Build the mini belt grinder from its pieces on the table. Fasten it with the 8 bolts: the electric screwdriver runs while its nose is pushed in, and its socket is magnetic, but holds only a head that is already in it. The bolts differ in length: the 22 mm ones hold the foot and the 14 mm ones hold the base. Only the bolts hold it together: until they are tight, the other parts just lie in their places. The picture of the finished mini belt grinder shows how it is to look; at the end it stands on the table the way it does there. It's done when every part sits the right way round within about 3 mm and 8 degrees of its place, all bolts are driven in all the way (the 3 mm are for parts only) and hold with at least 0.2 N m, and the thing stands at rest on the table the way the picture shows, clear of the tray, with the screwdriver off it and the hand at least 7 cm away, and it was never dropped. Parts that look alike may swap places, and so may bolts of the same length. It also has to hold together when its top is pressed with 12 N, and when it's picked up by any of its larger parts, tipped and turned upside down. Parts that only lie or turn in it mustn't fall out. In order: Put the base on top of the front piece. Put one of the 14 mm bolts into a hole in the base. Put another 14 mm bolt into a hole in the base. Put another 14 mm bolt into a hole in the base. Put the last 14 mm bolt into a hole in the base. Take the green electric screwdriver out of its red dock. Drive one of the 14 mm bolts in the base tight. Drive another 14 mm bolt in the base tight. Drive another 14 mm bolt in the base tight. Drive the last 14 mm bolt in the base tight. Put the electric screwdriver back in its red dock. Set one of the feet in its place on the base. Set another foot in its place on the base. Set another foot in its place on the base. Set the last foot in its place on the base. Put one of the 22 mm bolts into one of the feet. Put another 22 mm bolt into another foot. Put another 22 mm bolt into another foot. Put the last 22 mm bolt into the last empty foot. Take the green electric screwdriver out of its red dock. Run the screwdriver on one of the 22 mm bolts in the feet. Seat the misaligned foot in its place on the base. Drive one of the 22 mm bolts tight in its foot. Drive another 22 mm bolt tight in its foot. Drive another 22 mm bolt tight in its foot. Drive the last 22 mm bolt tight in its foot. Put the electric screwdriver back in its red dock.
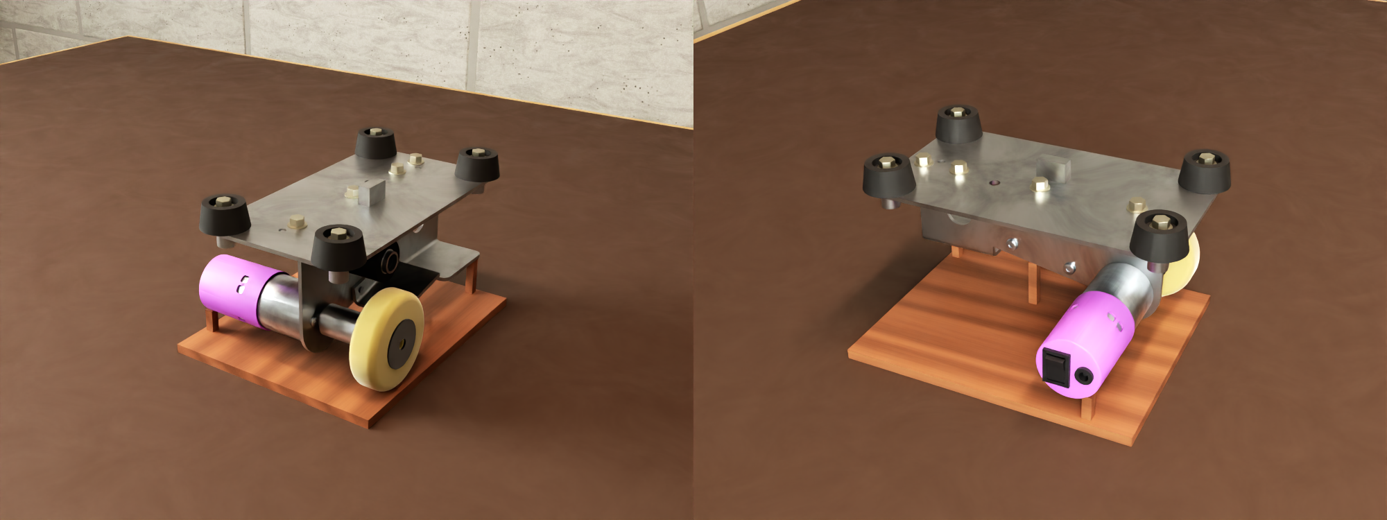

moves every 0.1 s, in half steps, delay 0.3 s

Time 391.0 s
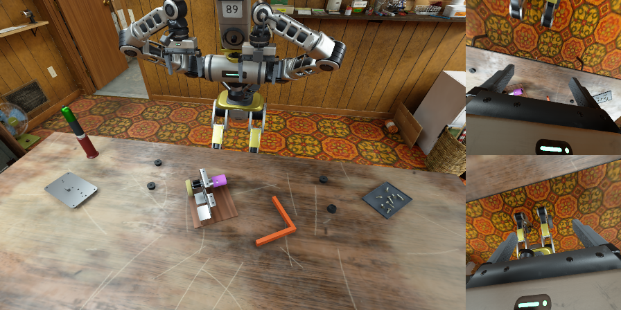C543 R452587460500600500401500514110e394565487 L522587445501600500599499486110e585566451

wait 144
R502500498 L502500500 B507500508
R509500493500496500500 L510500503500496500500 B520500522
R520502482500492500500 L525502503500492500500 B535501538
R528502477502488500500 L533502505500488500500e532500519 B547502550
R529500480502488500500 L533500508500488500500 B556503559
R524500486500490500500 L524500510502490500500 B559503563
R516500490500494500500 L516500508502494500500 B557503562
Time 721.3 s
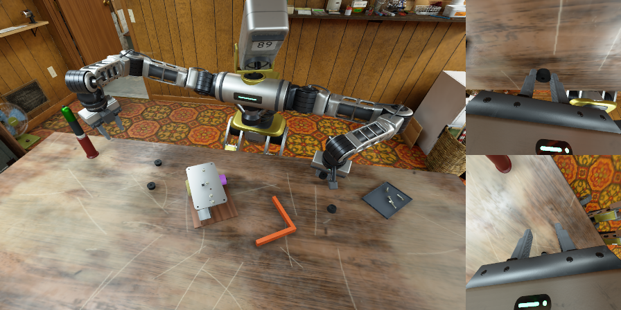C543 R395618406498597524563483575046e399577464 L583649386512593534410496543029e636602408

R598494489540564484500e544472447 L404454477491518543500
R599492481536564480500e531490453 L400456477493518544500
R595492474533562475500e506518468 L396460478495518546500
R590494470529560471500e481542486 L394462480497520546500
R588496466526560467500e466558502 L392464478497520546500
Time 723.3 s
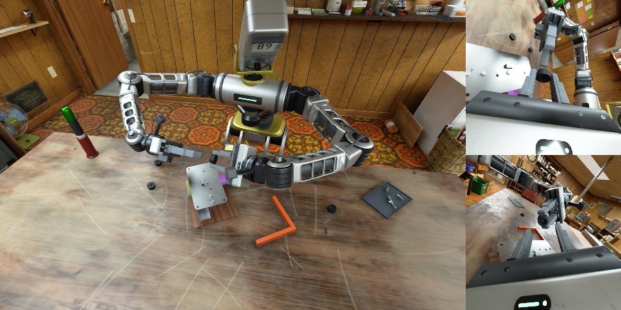C543 R475612370595501469479429433046e398594453 L485612367423531556520429568029e589606373

hold
L500500500500500500500
hold
hold
hold
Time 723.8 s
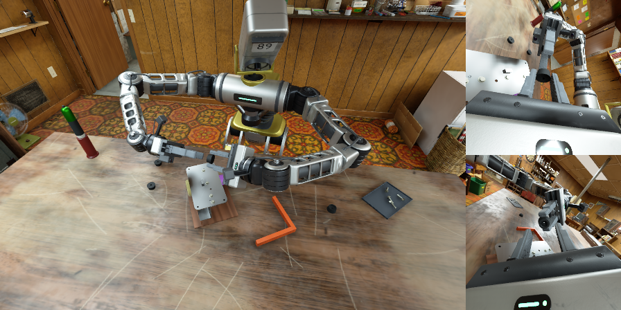C543 R475611370595500468478429433046e398594452 L484611367422529556522429567029e588607372

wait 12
R504500498
R510498497
R521498492
R527498489500498502500
R529500489
R525500493
R521500494
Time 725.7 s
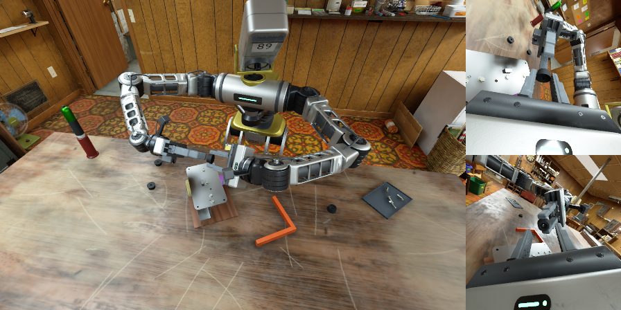C543 R479611369595500468478429433046e399594451 L484611367422529556522429567029e588607372

R519500494
R515500496
R508500497
hold
hold
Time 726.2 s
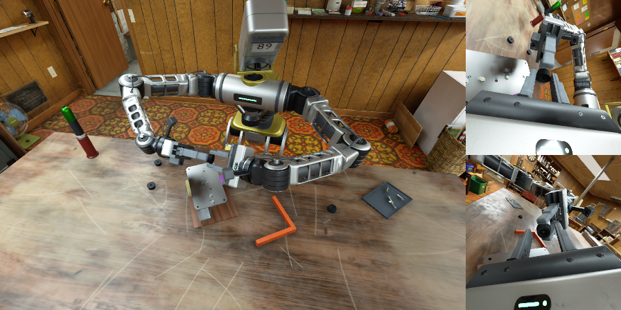C543 R484611367595501469479429433046e401594447 L484611367422529556522429567029e588607372

R500500500502500500460
R500500500502500500460
R500500500500500500460
hold
hold
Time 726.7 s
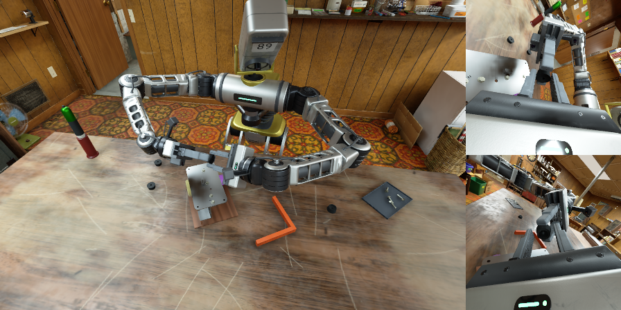C543 R485611366595501469479429432029e401594446 L484611367422529556522429567029e588607372

L500500500
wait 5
L500500500500500500515
hold
hold
hold
hold
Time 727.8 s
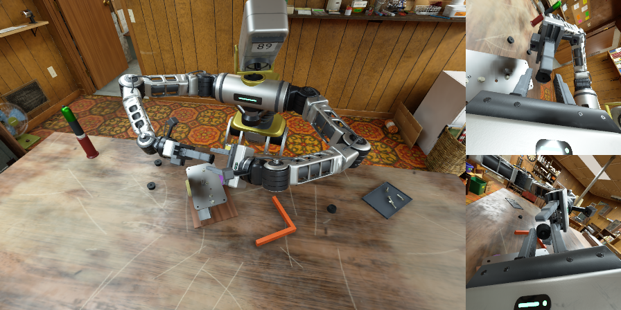C543 R485611366595501469479429433028e401594446 L484611367422529556522429567044e588607372

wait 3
L502500498
L509498493
L518492486
L529488477
L537486472
L542484470
L535484474
L524490483
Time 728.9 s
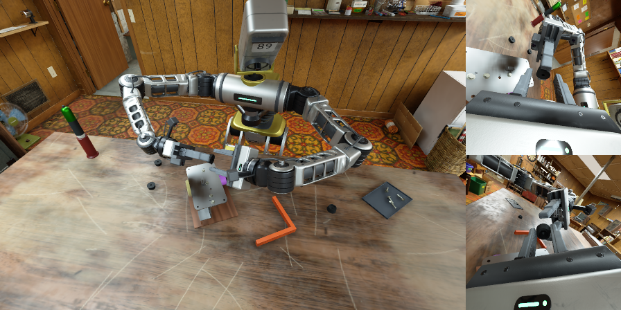C543 R485611366595501469479429433028e401594446 L488610364422529556522429567044e590606373

L513494491
hold
hold
L500500500
hold
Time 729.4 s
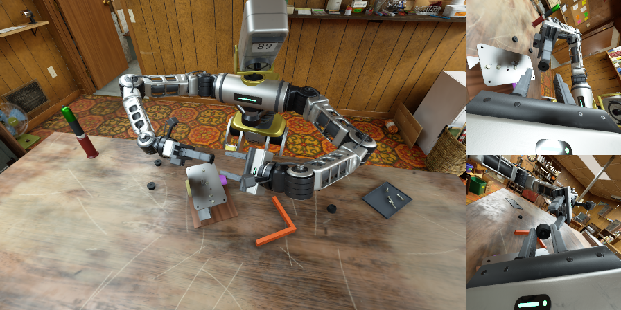C543 R485611366595501469479429433028e401594446 L495607358422529556522429567044e592605373

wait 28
R500502500500500502500 L504502498498500498500
R496504502503500510500 L517506494493498491500
R491508505508502521500 L535508490486496480500
R485512510514502538500 L562512485478492465500
R478518514518502552500 L587516479469488450500
R472522517523502563500e532400518 L610522472462486439500e547432527
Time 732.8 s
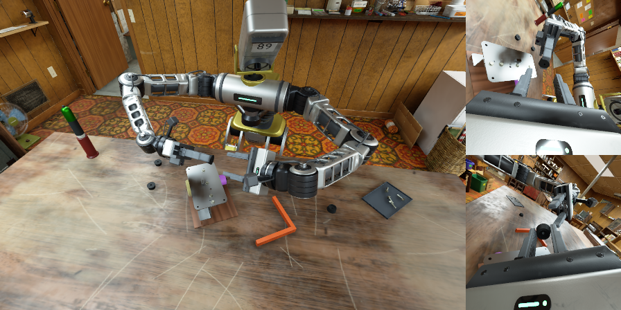C543 R485612366595504469481429432028e401592446 L497607357423532555520430569044e593604374

R468526519526504569500e539412512 L622524467459484431500
R462528518526504571500e544424503 L633524464458484423500
R460528518526504571500e547438493 L635524465460484421500
R460526518527504567500e548450483 L622522467468486430500
R462526518527504565500e549462473 L599520475474488443500
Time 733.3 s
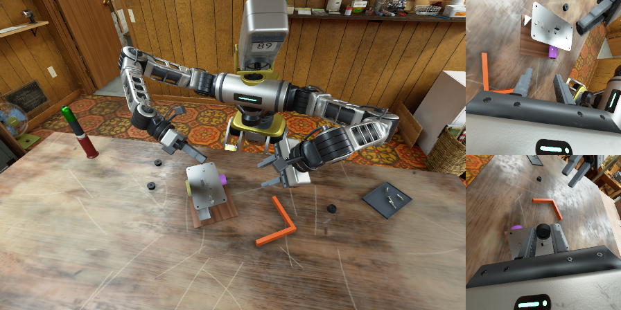C543 R478617371576559473515444419028e407571450 L525613350449582527478458588044e604590380

R464526518529504568500e553472462 L568516483483492458500
R466526518527504565500e551484455 L539512490491496473500
R472526515524502555500e543496456 L517506496495498487500
R481526512518502540500 L504502498
R489520507511500523500e523504474
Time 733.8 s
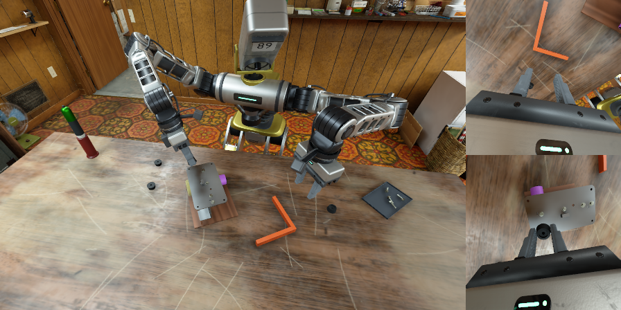C543 R467624375525596491535482408028e420558445 L551618343497600501456498590044e609582385

R496512502505500511500
hold
hold
hold
hold
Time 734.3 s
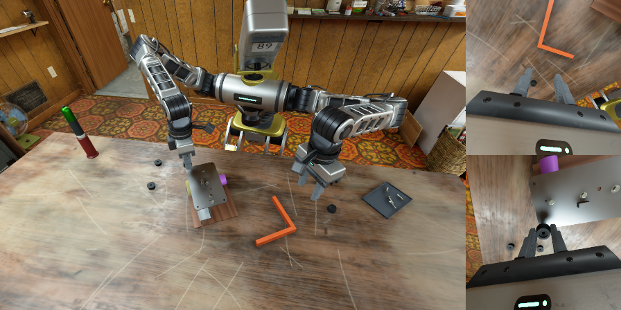C543 R463629377499600502536502407028e428558437 L552618343500600500455500590044e608581385

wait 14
R500504500
R500506500
R500514502
R502520502
R502518502
R502514500
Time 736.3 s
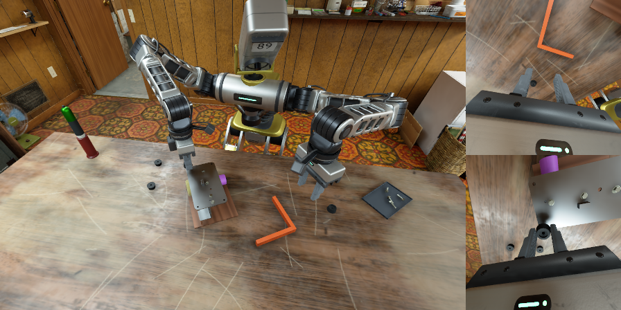C543 R463630377499600502536502407028e428558437 L552618343500600500455500590044e608581385

R500512500
R500508500
R500504500
R500504500
hold
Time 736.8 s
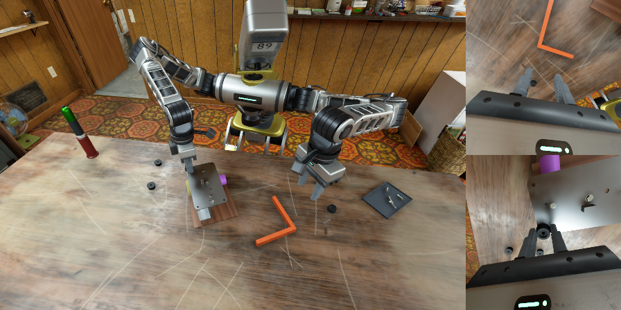C543 R463634378499600502536502407028e428560436 L552618343500600500455500590044e608581385

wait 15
R500504500500500500514
R500504500500500500511
hold
hold
hold
hold
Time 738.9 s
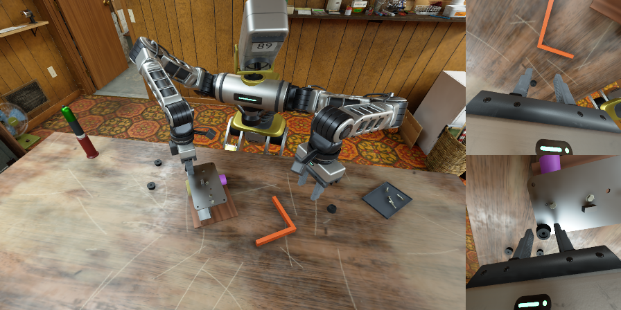C543 R463634378499600501536502407039e428560436 L552618343500600500455500590044e608581385

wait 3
R500496500
R500488500
R500478500
R500472502
R500474502
R502480498
R502490498
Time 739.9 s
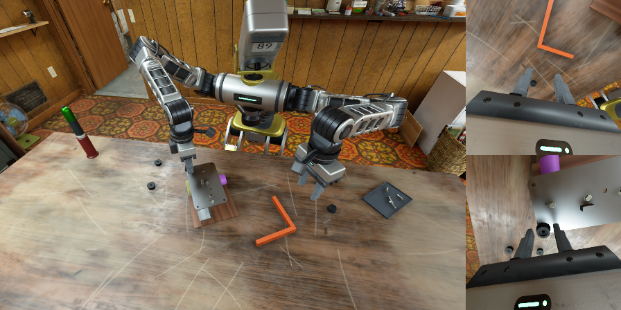C543 R463632378499600501536502407039e428559437 L552618343500600500455500590044e608581385

hold
hold
hold
R500500500
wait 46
E499501
E484501
E456500
E421500
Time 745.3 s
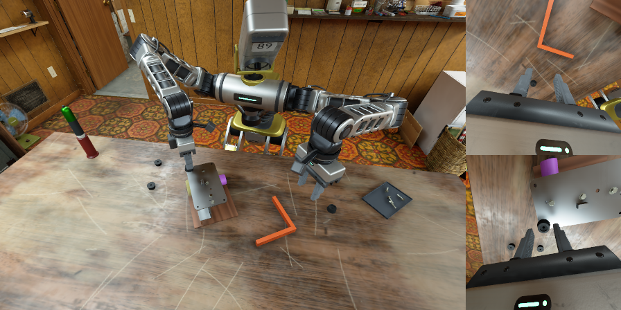C543 R463628378499600501536502407039e428558438 L552618343500600500455500590044e608581385

E392500
E376500
E378500
E397500
E431500
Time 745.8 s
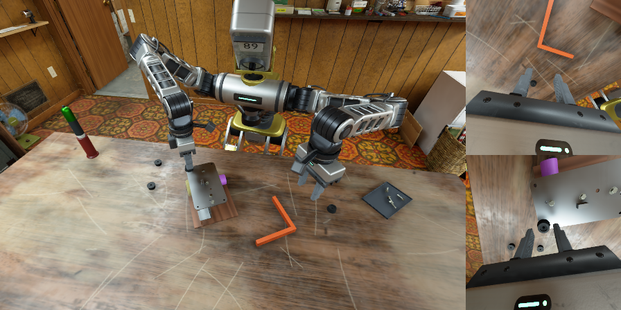C543 R463628378499600501536502407039e428558438 L552618343500600500455500590044e608581385

hold
hold
hold
hold
hold
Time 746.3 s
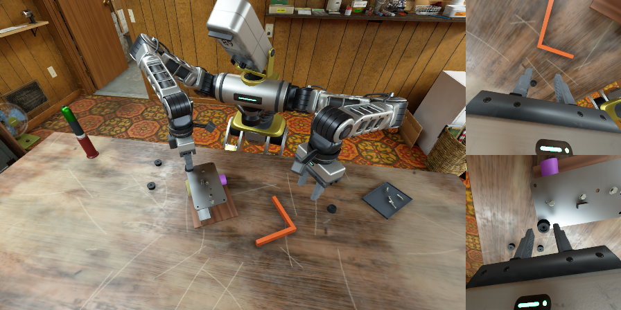C543 R463628378499600501536502407039e428558438 L552618343500600500455500590044e608581385

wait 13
R495498504500498500500
R486494508500496500500
R474490518500492500507
R457486529500486500500
R441484542500482500500
R431486548500478500500e434524555
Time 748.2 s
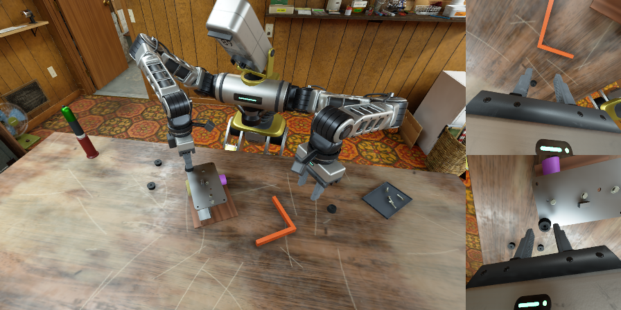C543 R463627378499600501537502407039e427558439 L552618343500600500455500590044e608581385

R425494550500476500500
R424508553500476500500
R427522556500476500500e440548566
R428534555500476500500e439564561
R432546549500476500500
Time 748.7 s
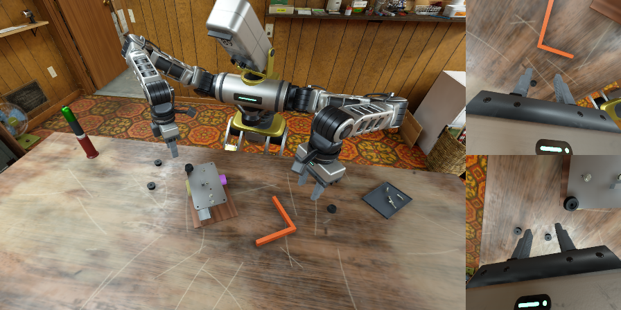C543 R446624389499600501553501415046e413562452 L552618343500600500455500590044e608581385

R441554542500476500500e459562551 L500500500
R455560533500478500500
R466562525500482500500
R476554514500486500500
R487538506
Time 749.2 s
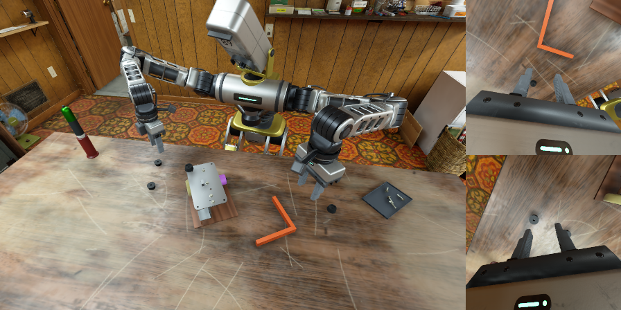C543 R428634403500600500571500429046e398577469 L552618343500600500456500590044e608581385

R494522502500496500500
hold
hold
hold
hold
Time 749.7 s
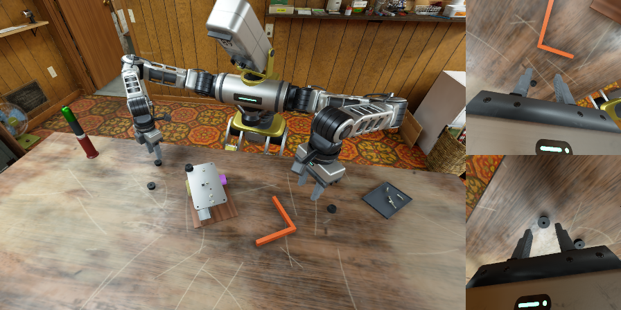C543 R422646406500600500578500437046e395585473 L552618343500600500455500590044e608582385

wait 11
R500502500
R502510499
R502520499e496516495
R500532500
R500538500
R500536500
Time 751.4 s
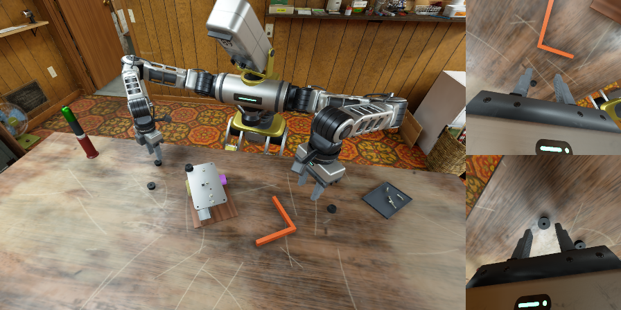C543 R422648407500600500578500438046e395585473 L552618343500600500455500590044e608582385

R499530498
R499522498
R500512497
hold
hold
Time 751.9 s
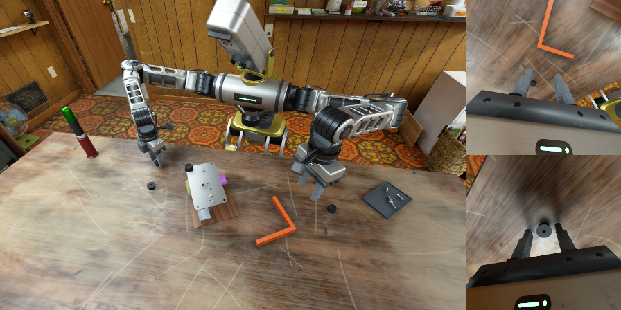C543 R422656407500600500578500438046e394589472 L552618343500600500455500590044e608582385

R500500500500502500460
R500500500500500500460
R500500500500500500460
R500500500500500500490
R500500500500500500490
R500500500500500500490
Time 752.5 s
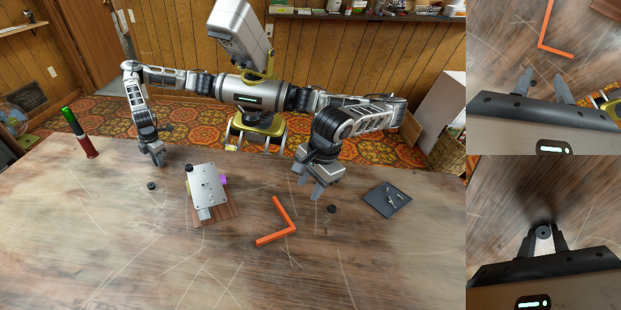C543 R422657406500600500578500438029e394589471 L552618343500600500455500590044e608582385

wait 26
R500496500
R500492500 L498500501502500499500
R502484499498498501500 L494500505506494498500
R505476496494496499500 L486502508515486496505
R513462487488490497500 L477502516526474494500
R524452478478484495500 L463500524537462496500e449482482
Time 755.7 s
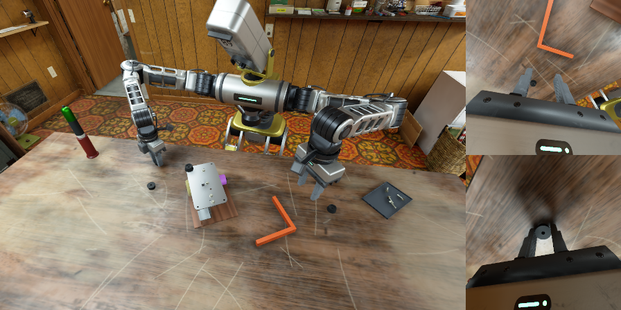C543 R422656406500600500578500438028e394589471 L552618343500600501455499589044e608581385

R539442466465474492500 L451498529547452498500
R554436459456468487500 L441496532556446499500
R570434449449462482500 L434498532561442505500
R580436444446458477500 L430494531558442512503
R582442442448458473500 L433490525555444518500
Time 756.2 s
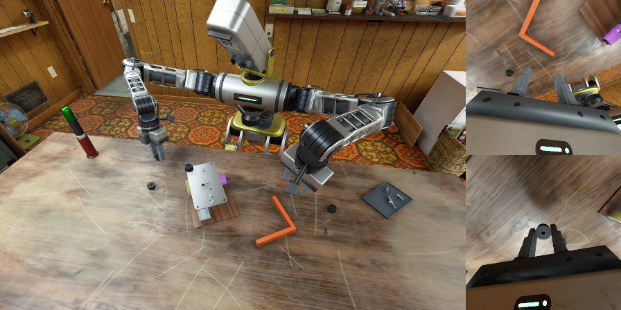C543 R429644400506598479587485452028e394589475 L543618349498594533429475566049e597579380

R582448442452460469500 L433490522550446521494
R586450441454460465500 L431490519548444528500
R593450444456458461500 L427488517549442535500
R593452446459460458500 L427486515545440543500
R590458449462462456500 L430484512539440546500
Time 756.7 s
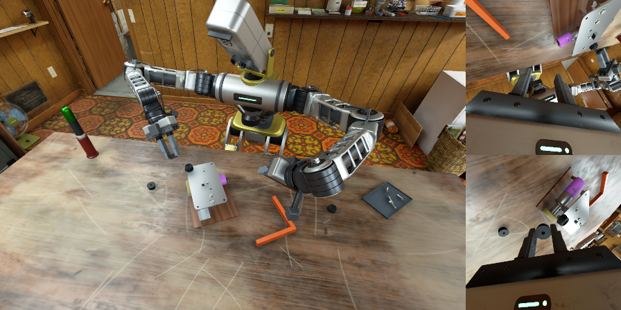C543 R450628386541574447588452501028e393592478 L524616356460564565416445502046e592588376

R588462453465462453500 L435484511532444546500
R585466455470462452500 L436486510527450543500
R577470459475466456500 L446490510516462533500
R568474464480470459500e536578420 L459494510510474522500
R550482476485478468500 L469498509504486512500
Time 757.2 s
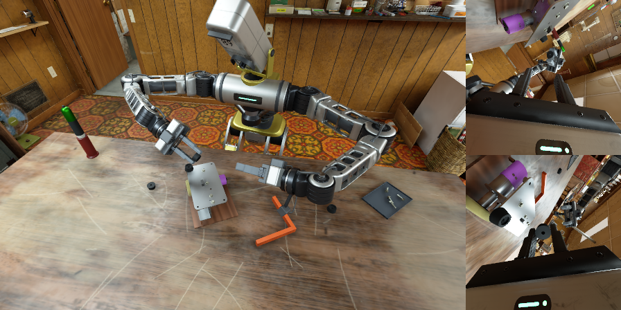C543 R475616372582531451555432549028e394601464 L505612360413516546457430443046e608601380

R532490485492486481500 L479500506
R515496493498494491500 L489500506498500501500
L497500502498500501500
hold
hold
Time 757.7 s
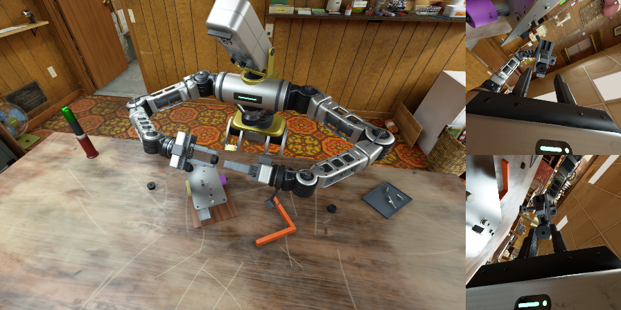C543 R489611365595501468523429567028e401618446 L496611362405500532477430432046e611608382

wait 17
L495500504
L489500506
L482500509
L478500510499500498500
L475500510
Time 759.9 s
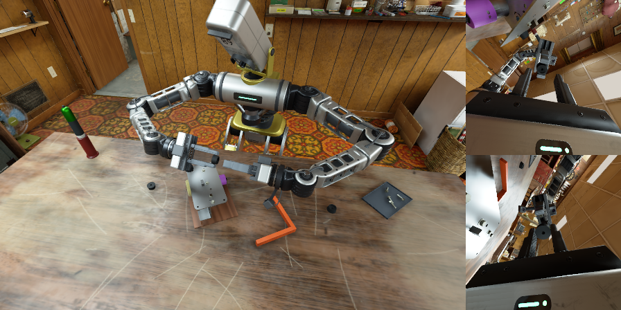C543 R489611365595501468523429567028e402618445 L496611362405500532477429433046e610608381

L475500510
L478500510
L482500509
L487500506
L491500502
